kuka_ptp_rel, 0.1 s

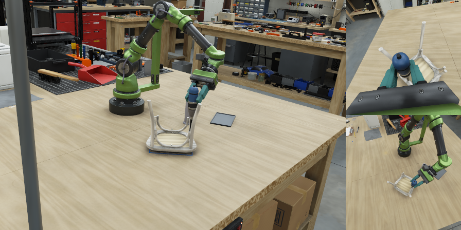R joints -28 28 -18 99 -73 78 -85, 457 -68 195, 17 -79 -59, -98 -20 0, 35. Camera 1208 -1032 596, -62 70 -36, 73 68 6

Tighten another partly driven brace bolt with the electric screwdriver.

PTP_REL {A1 0.00, A2 0.01, A3 0.01, A4 0.10, A5 -0.01, A6 -0.08, A7 0.13}
GRIP(25.2)
